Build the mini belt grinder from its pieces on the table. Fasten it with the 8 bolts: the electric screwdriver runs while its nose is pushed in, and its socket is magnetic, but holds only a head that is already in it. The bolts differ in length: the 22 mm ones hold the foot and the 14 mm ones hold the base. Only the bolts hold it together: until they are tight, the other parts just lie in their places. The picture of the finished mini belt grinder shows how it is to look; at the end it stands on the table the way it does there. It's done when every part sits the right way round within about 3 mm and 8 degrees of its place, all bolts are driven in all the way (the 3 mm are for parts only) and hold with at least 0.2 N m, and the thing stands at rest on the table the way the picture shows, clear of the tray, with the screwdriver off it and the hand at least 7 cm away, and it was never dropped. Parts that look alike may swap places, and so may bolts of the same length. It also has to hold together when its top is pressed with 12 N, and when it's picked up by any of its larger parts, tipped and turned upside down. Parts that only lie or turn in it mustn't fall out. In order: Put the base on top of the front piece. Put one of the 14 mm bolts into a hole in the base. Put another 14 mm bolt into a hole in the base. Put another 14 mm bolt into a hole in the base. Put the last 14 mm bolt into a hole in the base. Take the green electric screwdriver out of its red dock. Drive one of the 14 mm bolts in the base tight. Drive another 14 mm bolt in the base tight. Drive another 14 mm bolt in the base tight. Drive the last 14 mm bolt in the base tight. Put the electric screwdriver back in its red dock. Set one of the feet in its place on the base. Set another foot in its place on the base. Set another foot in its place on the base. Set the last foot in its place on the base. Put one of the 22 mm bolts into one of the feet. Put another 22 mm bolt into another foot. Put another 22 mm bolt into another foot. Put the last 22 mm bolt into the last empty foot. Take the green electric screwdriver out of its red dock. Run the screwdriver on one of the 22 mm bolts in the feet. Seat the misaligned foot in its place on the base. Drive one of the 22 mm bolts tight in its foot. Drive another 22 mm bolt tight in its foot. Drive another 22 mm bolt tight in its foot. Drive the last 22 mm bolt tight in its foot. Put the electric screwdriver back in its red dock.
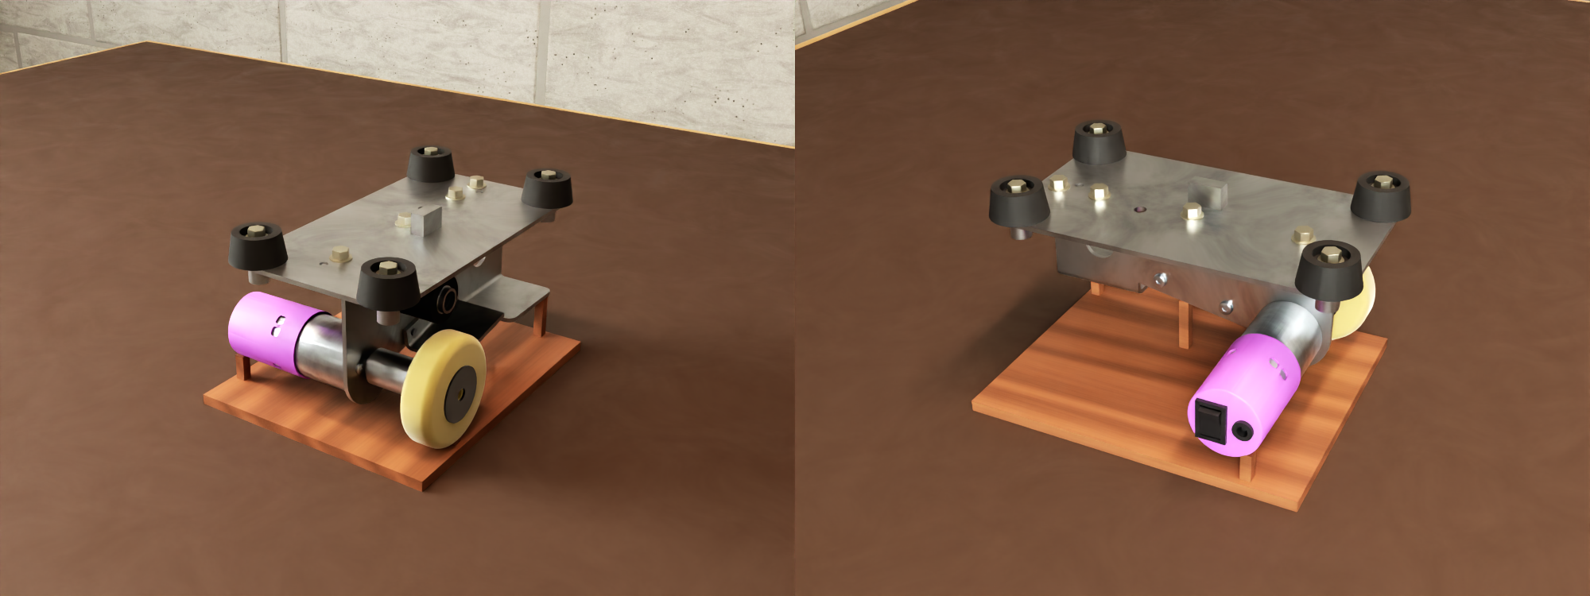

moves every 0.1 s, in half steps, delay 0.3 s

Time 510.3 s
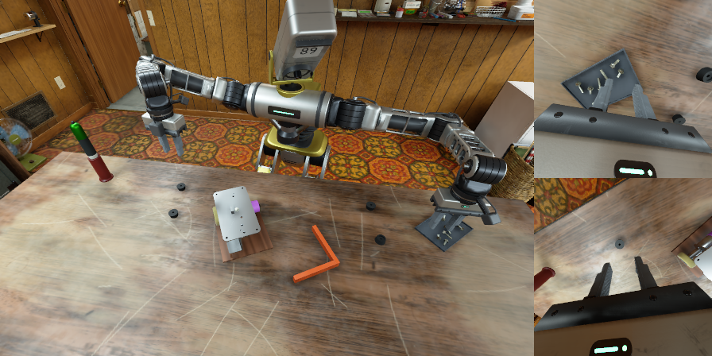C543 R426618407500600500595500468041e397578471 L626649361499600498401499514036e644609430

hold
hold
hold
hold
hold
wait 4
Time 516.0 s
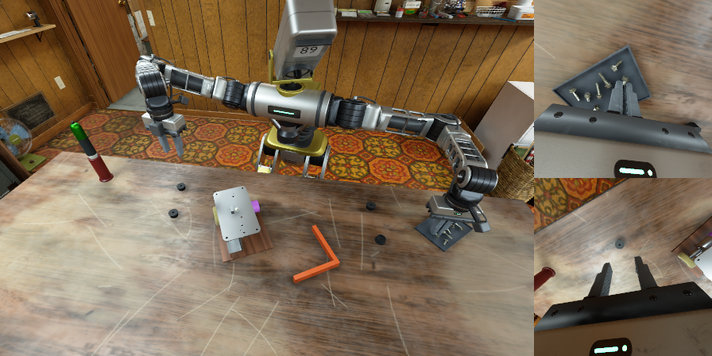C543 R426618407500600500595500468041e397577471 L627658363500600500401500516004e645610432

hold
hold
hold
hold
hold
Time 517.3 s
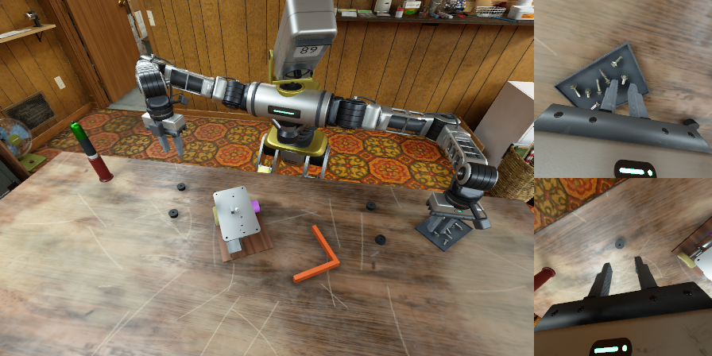C543 R426618407500600500595500468041e397577471 L627655363500600500401500516029e645610433

L502494500
L500498500
hold
L500500500
hold
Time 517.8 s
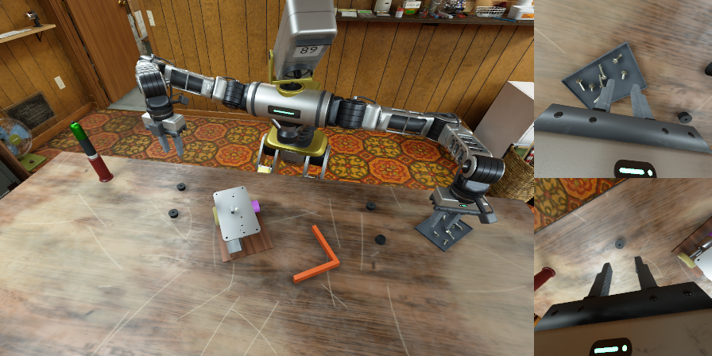C543 R426618407500600500595500468041e397577471 L627650363500600500401500516030e645610432

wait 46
L500498498502498500500
L499496494504498499488
L498494487511496498500
L497494483517496497500
L496498479517494497500
L496500481517494497500
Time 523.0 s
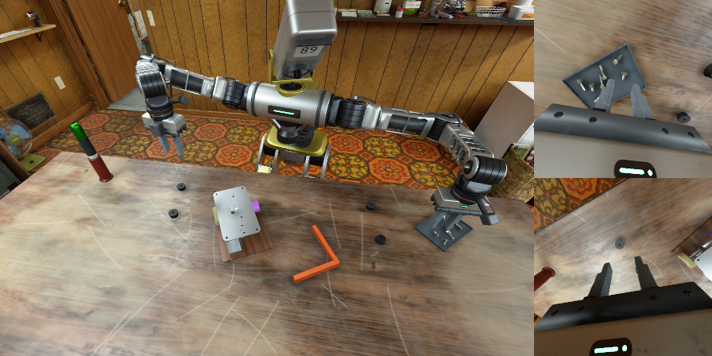C543 R426618407500600500595500468041e397577471 L627650362500600502401500515018e644609430

L499504485513496498500
L500506490506498499500
L501506496
hold
L500500500500500500500
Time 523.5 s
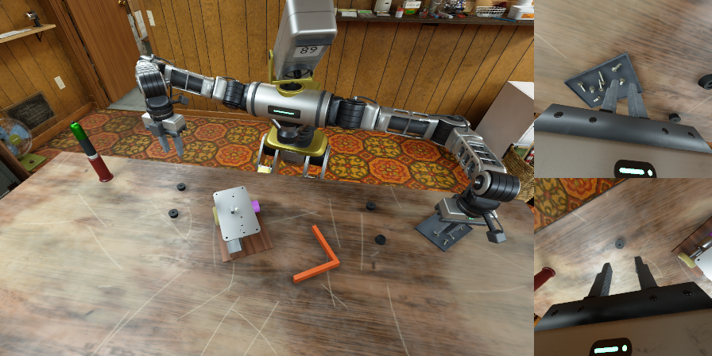C543 R426618407500600500595500468041e397577471 L627650358502599517401500510018e641604419

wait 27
L500502500500500500497
L500506502500500500507
L501512504502502500500
L501520504502504500500
L499524504500504500500
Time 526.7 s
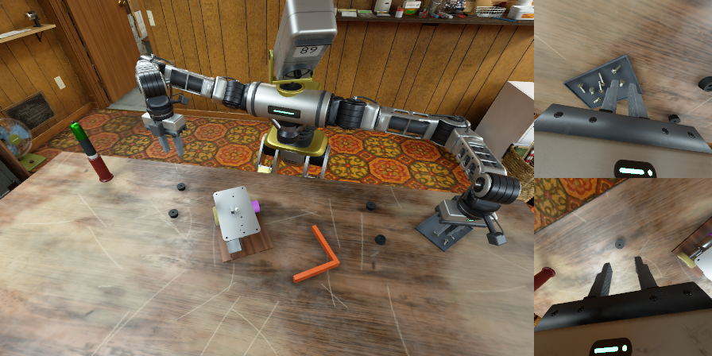C543 R426618407500600500595500468041e397577471 L627650357502599517400500510015e641604418

L499520504
L502516502
L502516500
L502514502
L502508502
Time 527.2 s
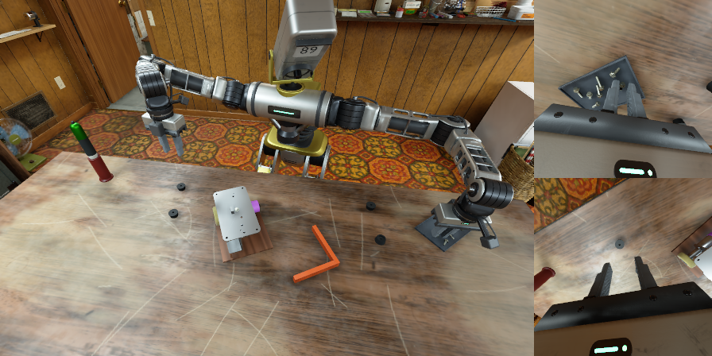C543 R426618407500600500595500468041e397577471 L627655358502598517401500512015e641605419

L500504502
hold
hold
L500504500500500500485
hold
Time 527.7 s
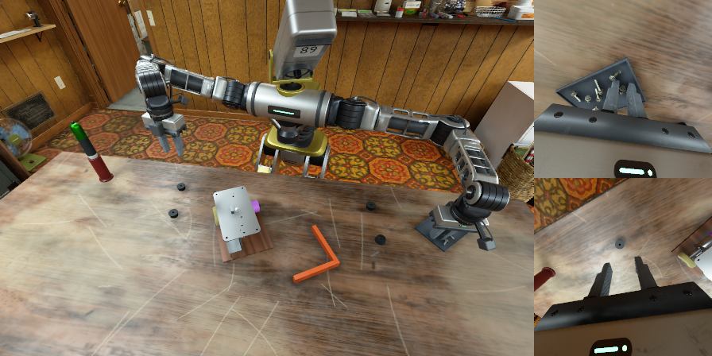C543 R426618407500600500595500468041e397577471 L627657359502599517401500512015e642605420

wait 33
L500502500
L500498500
L498490500500502500500
L493482496
L479472492496508501500
L461466490489516502500
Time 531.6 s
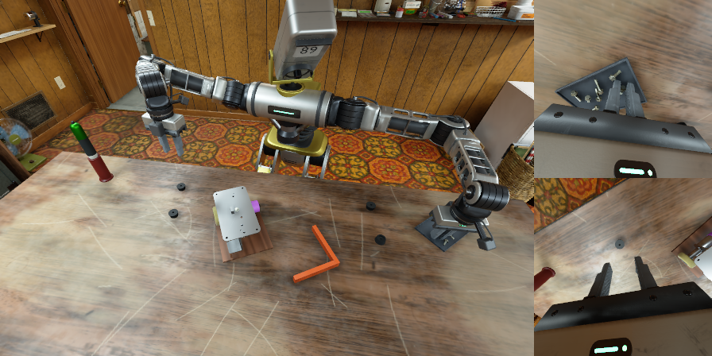C543 R426618407500600500595500468041e397577471 L627657359502599517401500512011e642605420

L439462488483524503500
L422460482478530506500
L408462479478534508500
L402468482478534510500
L399472486477534512500
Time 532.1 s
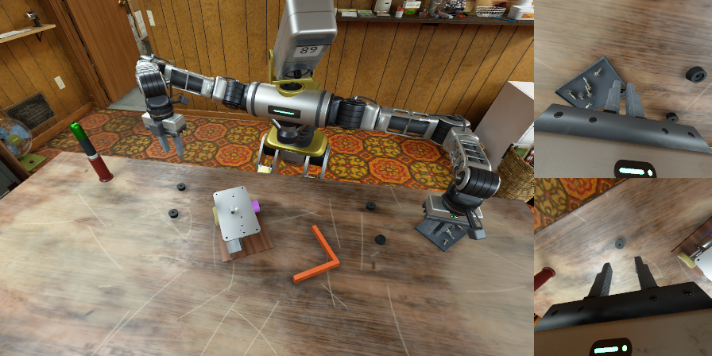C543 R426618407500600500595500468041e397577471 L619650357503600509403500523011e641604419

L399476486479534514500
L399480484481534514500
L399482484481536514500e487480475
L399480486480536516500
L396480487480534518500
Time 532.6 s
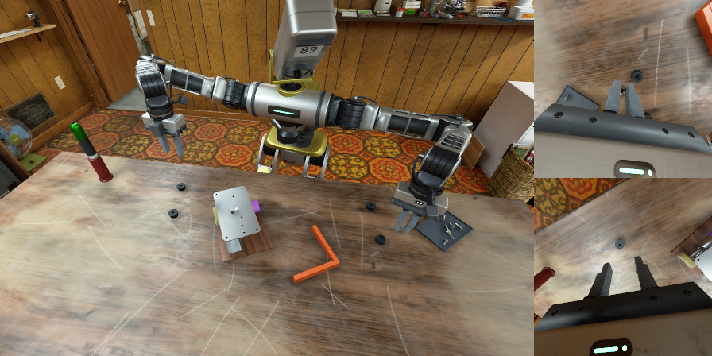C543 R426618407500600500595500468041e397577471 L590641352492599487417500555011e639602414

L392482488482534521500e480484467
Re502504498 L386478487483538521500
L384480489485538522500e469480459
L390484490487536524500
L394480489487534524500
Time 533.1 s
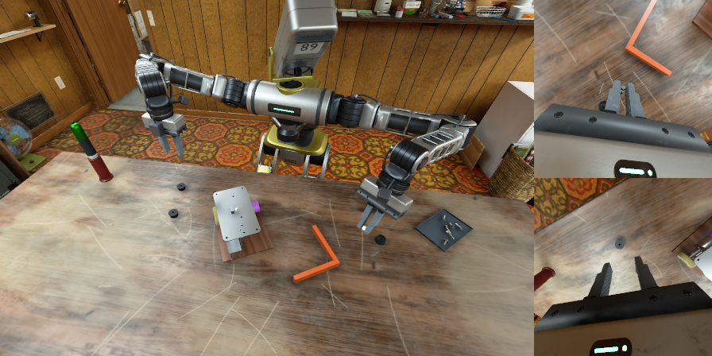C543 R426618407500600500595500468041e397576471 L565636348473593477436500577011e635598406

L396486491489534524500
L394486491491534525500
L394486491493534525500e450496453
L393486493495534525500
L393486493497534526500
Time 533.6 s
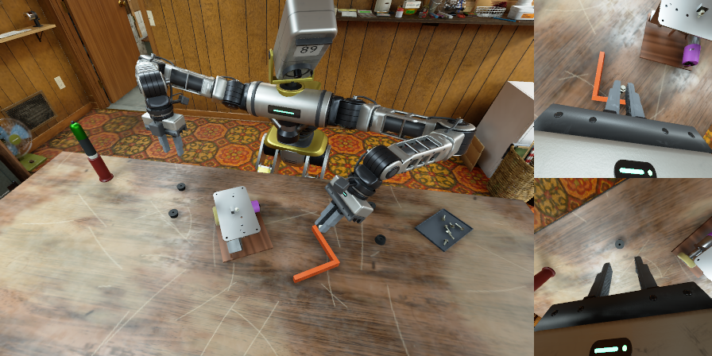C543 R426618407500600500595500468041e397577471 L532631346445581481469501595011e625594394

L395488493497534526500
L397488494499534526500
L405490495499532524500
L419496496500526518500
L444500497501518515500
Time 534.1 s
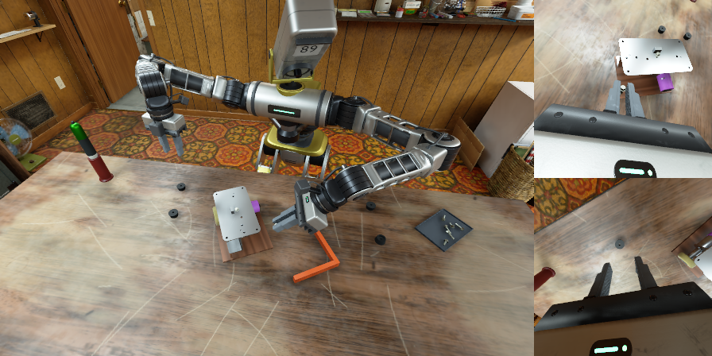C543 R426618407500600500595500468041e397577471 L506628344426567498497500600011e609596381

L469502500500510508500
L488502500501504504500
L496502501500502502500
L498500500
hold
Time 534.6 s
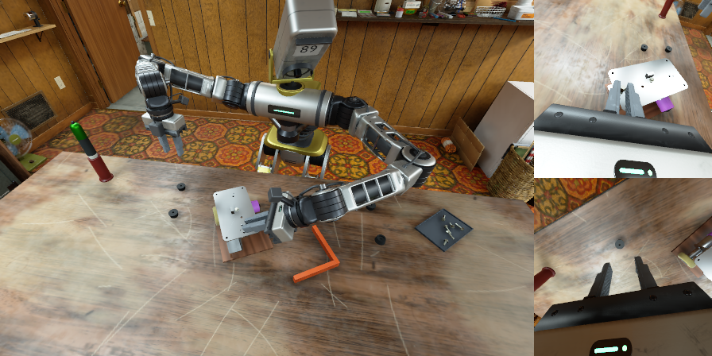C543 R426618407500600500595500468041e397577471 L488627343418555515518501598011e594603374

hold
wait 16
L498504502
L493510503
L489516502
L487518502e490500498
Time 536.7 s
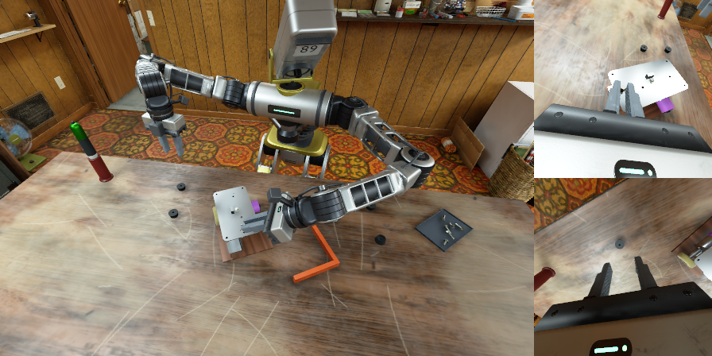C543 R426618407500600500595500468041e397577471 L487627343417554515519501598011e593604374

Re500502498 L491514502
L496508501e496500499
Re502510498 L498508500
L498500498500500500500e498494500
Re502508498 L500508500
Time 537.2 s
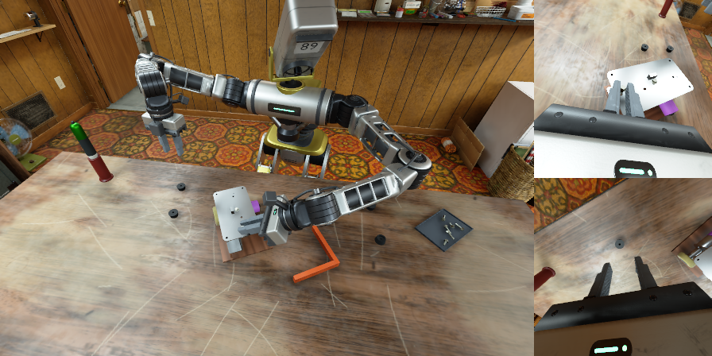C543 R426619407500600500595500468041e397576471 L485631344417554515519501598011e592605373

L502502500
L504502503
L501502504
L498500502
L496500501
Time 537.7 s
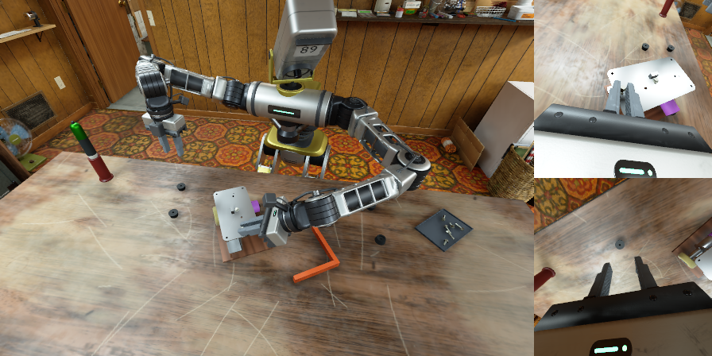C543 R426618407500600500595500468041e397577471 L485631344417554515519501598011e592606373

L496500499
L499500496
L501500496
L504502499
L504502503e508492502
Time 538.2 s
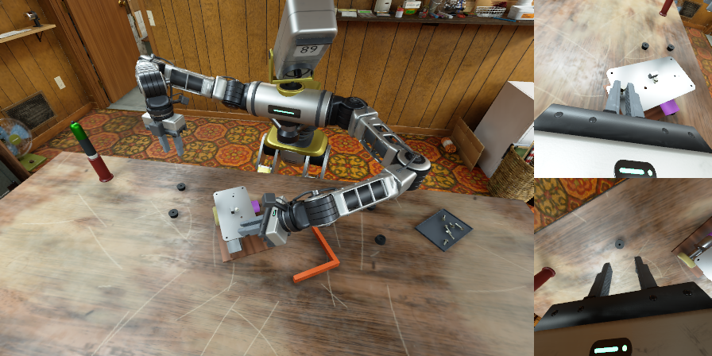C543 R426618407500600500595500468041e397577471 L485631344418555515519501598011e592605373

L501502504
hold
L500502500
hold
hold
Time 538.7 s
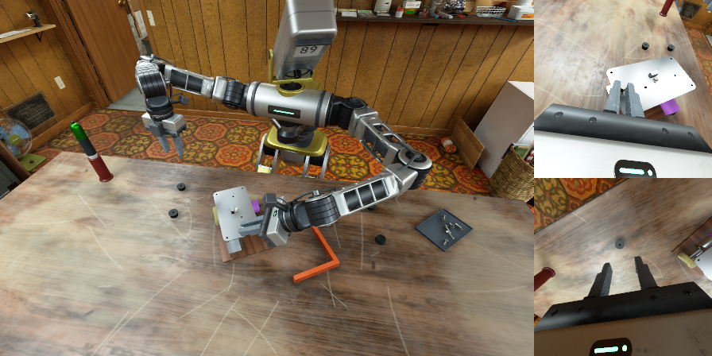C543 R426618407500600500595500468041e397577471 L485632344417554515519501598011e592605373

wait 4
L500500500500500500515
L500500500500500500507
hold
hold
hold
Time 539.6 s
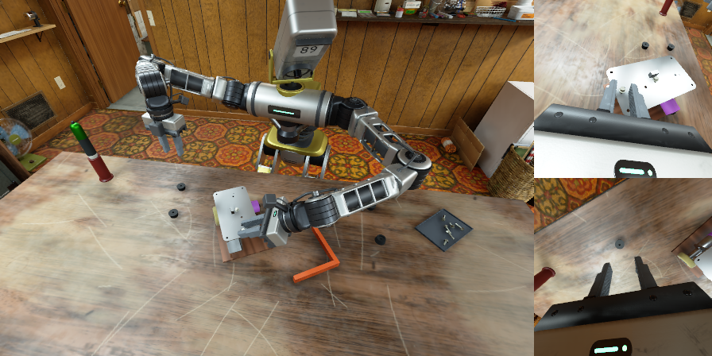C543 R426618407500600500595500468041e397577471 L485632344418554515519501598021e592605373

hold
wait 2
L500498500
L500496500
L504492499500500500512
L513486498
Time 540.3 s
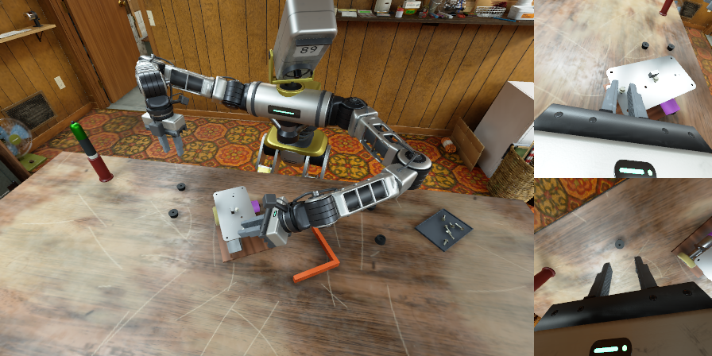C543 R426618407500600500595500468041e397577471 L485632344418554515519501598018e592605373

L519480496
L526478493
L528480493
L523486497
L515492499
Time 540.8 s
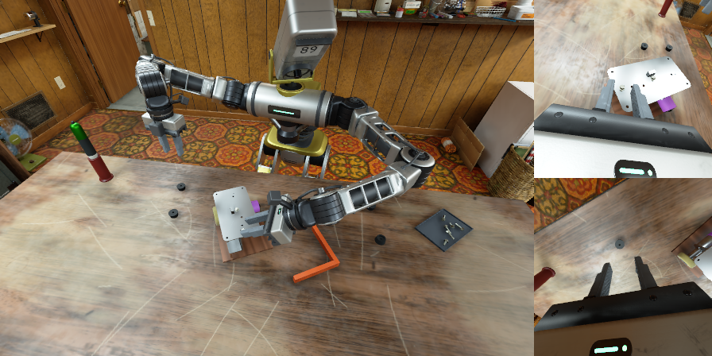C543 R426618407500600500595500468041e397577471 L488628344418554515519501598030e594604374

L506496499
hold
L500500500
hold
hold
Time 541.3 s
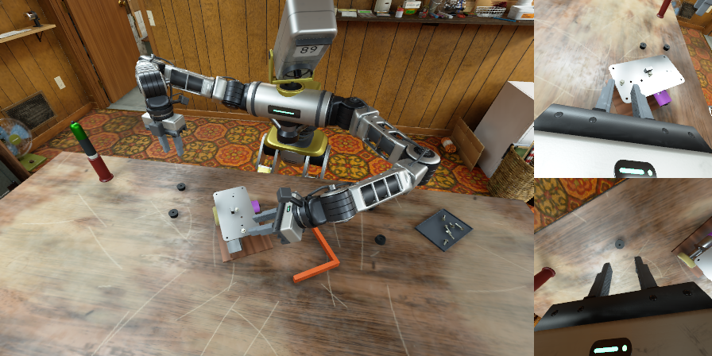C543 R426618407500600500595500468041e397577471 L492626343418554515519501598030e597603375

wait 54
L504500499500496500500
L513502498500488498500
L527504497499478494488
L546504497500464490500
L562506496501448486500
L576508495503438484500
L584508497505432485500
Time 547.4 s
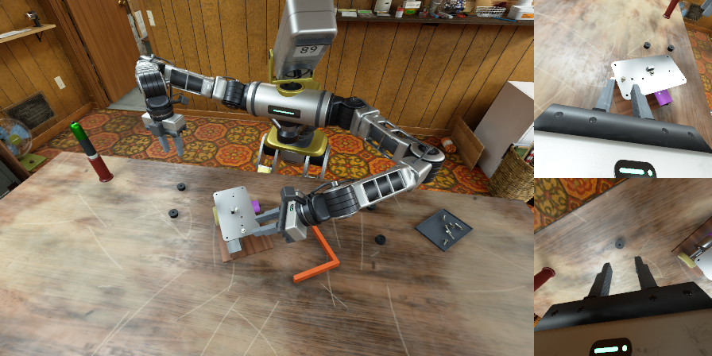C543 R426618407500600500595500468041e397577471 L495626342418556508510501599024e601601377

L588510497507430485500
L590508498509430486500
L596506497511426484500
L603506496513422484500e523486525
L600506500515424489500
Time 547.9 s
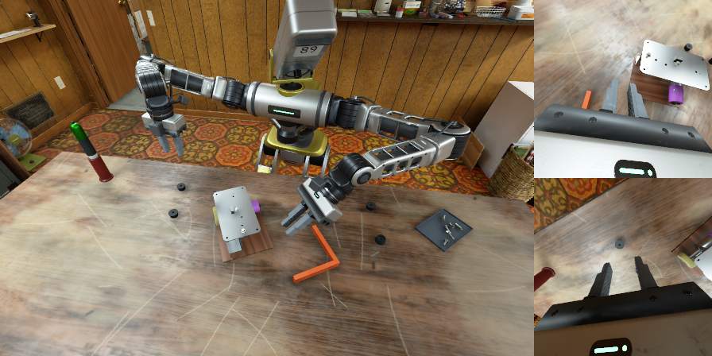C543 R426618407500600500595500468041e397577471 L515628342433567467456500590018e618591389

L595508503516426491500
L597512505518426491500
L598514508520424494500e503490507
L598514512521424496500
L595512513521426498500
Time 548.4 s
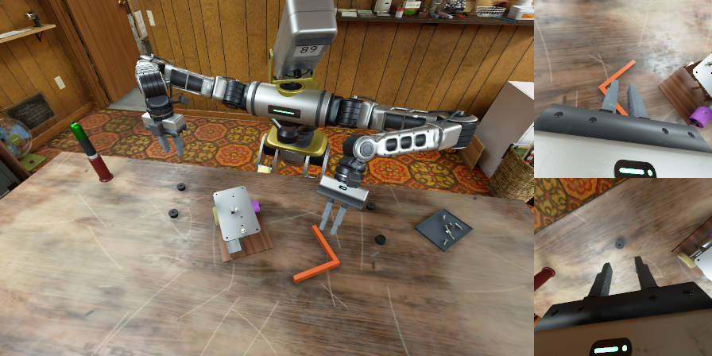C543 R426618407500600500595500468041e397577471 L541630342473578444409499542018e625589395

L593512513520426502500
L593510515520424504500
L591512516519424506500
L588514518517426507500
L591516516516426511500
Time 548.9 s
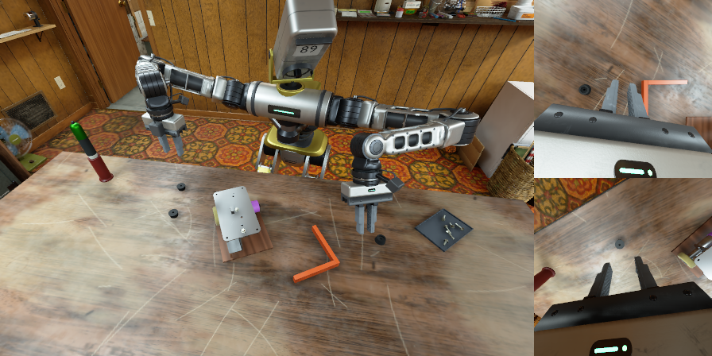C543 R426618407500600500595500468041e397577471 L564633344508587451402499482018e628589398

L589516514514426513500
L583516515511426515500
L577514513509428514500
L579514514507428516500
L581516514503426517500
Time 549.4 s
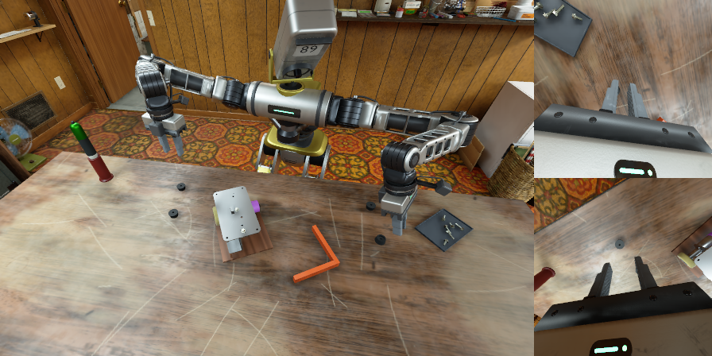C543 R426618407500600500595500468041e397577471 L588636349525594478436499423018e633594404

L581516512500426518500
L579516512498428518500
L579522512497430516500
L575528511495430515500e516532542
L564528507493440513500
